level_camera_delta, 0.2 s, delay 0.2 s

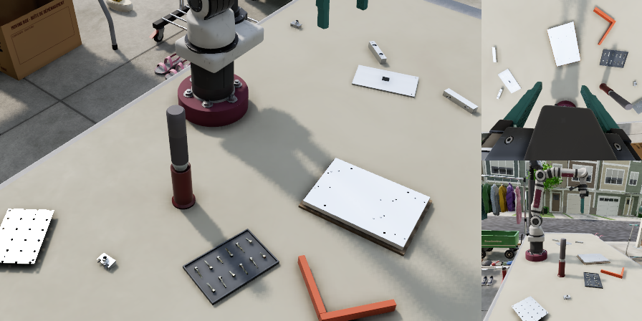R 175 441 827, 9 100 -3, -79 5 -61, 80. Camera 821, 1 69 72, 100 -1 0

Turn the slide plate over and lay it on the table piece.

R412493459495538488446
